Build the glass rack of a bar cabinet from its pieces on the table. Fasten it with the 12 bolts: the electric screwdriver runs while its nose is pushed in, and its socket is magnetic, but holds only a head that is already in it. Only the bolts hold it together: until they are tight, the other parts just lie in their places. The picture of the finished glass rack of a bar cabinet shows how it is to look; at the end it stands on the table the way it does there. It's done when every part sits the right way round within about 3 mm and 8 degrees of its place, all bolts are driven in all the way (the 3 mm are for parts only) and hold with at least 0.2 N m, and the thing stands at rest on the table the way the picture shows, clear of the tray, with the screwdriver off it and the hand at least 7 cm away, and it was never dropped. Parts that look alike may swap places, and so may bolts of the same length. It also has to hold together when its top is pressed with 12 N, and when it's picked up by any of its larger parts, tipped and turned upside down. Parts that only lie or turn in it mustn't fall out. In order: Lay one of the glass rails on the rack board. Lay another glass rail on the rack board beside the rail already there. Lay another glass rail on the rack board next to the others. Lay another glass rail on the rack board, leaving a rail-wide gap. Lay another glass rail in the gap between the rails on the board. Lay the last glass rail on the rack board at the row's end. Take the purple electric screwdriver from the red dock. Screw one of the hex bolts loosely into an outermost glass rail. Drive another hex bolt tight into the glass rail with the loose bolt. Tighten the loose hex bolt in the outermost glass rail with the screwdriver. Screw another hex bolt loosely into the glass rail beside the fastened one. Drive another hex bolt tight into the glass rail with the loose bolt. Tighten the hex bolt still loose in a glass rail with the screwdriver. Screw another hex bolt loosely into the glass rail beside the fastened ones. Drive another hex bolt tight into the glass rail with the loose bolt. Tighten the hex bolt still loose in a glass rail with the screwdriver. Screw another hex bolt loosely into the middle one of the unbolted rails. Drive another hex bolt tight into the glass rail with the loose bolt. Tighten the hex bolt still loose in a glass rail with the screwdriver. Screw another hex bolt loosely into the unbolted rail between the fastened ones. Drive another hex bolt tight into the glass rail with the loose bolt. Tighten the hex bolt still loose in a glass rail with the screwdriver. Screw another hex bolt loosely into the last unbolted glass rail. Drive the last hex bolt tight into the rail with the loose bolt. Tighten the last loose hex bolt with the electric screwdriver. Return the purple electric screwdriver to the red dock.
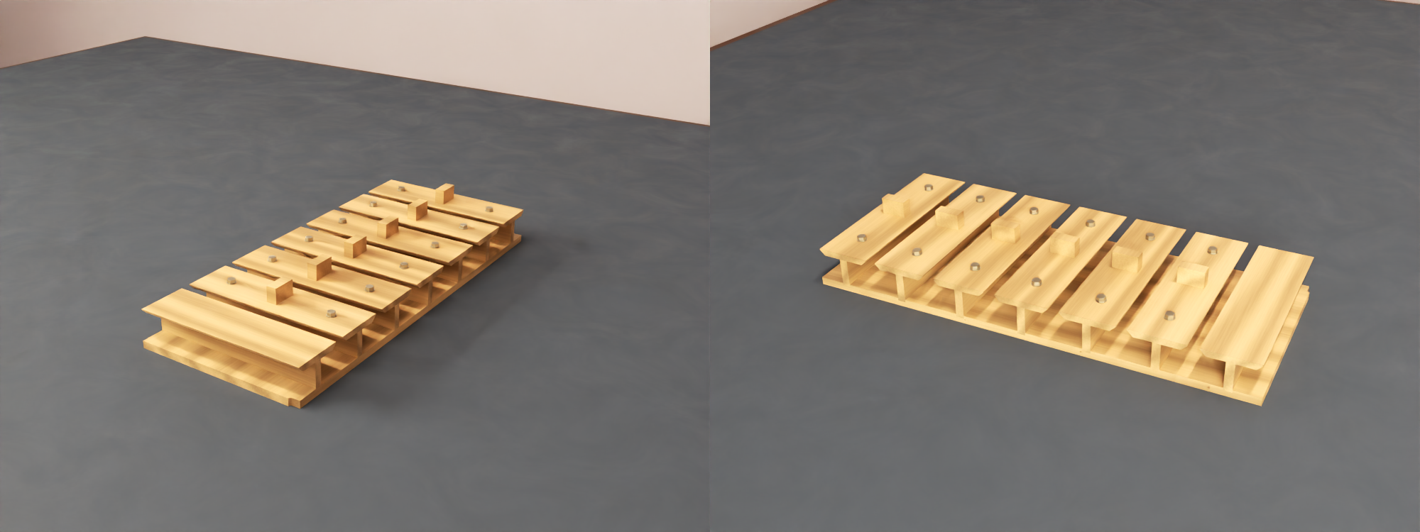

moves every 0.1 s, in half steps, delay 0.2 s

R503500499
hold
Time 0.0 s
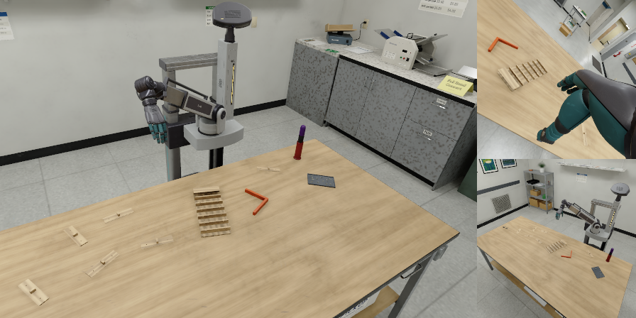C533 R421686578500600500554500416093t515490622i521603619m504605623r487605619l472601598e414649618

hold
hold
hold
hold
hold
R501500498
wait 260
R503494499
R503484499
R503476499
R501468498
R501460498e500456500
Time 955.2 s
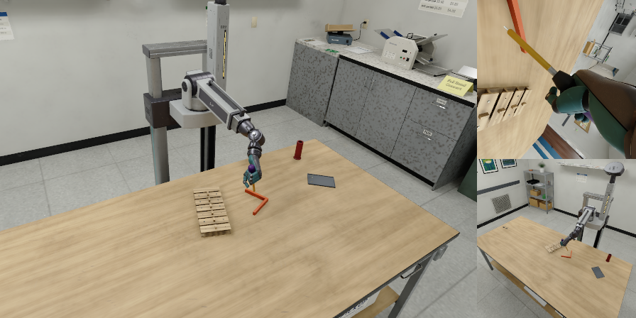C533 R514719536427541445568534435000t536564602i519531573m505529574r492526568l480528567e516681598

R408482460473524519500
R410482461473522519500
R419490464476518516500
R438510472482512512500
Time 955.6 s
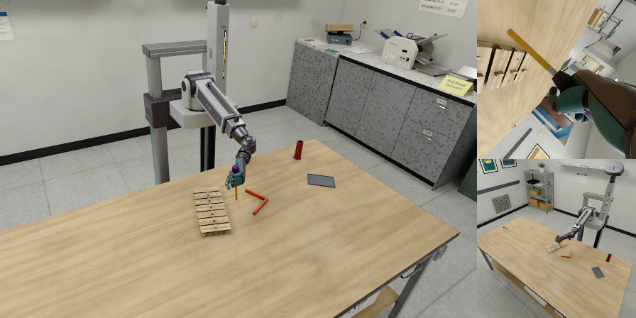C533 R493714527414519452551527418000t536564602i519531573m505529574r491526568l480528567e509687593

R462522482488508508500
R484524491496504505500
R497518497
R501510498r500501496
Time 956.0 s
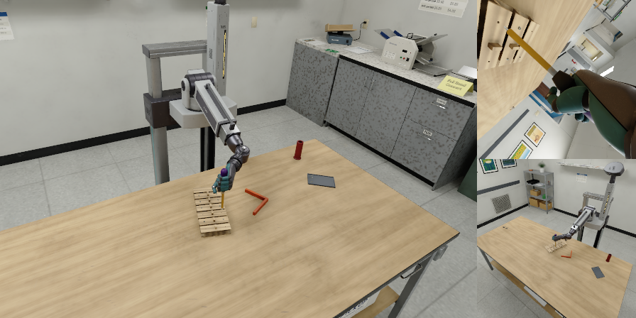C533 R484716523410509457544522413000t536564602i519531573m505529574r491526568l480528567e505694589

Ri501500496
hold
R498500499501500498500
Rr500500496
hold
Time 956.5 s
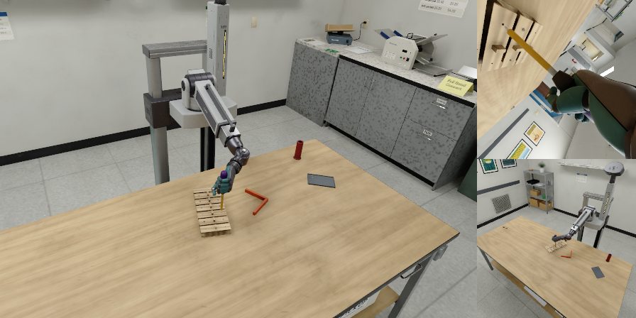C533 R484718523410509457544522413000t536564602i519532573m505529574r492526568l480528567e505695589

R501500498
Ri501499496
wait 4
Rr500499496
hold
hold
hold
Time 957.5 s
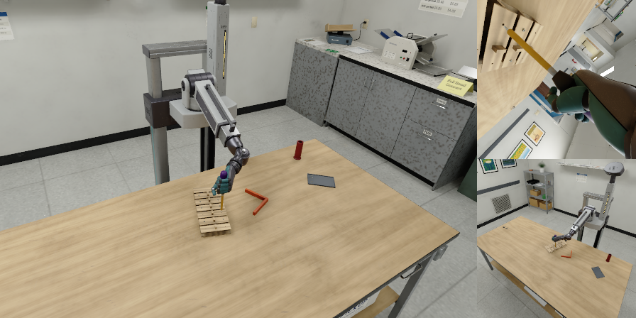C533 R484718523410509457544522413000t536564602i519532574m505529574r492526568l480528567e505695589

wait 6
Rr500500496
hold
hold
hold
hold
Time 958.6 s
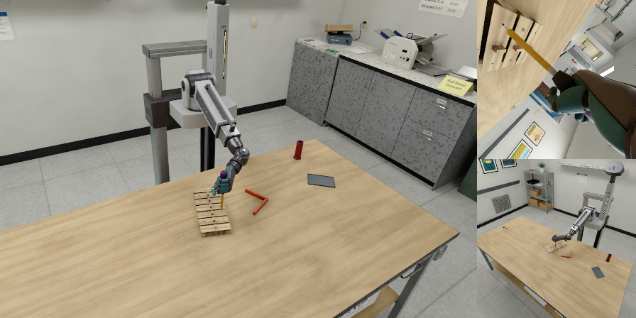C533 R484718523410509457544522413000t536564602i519532574m505529574r492526568l480528567e505695589

Ri501499495
hold
hold
hold
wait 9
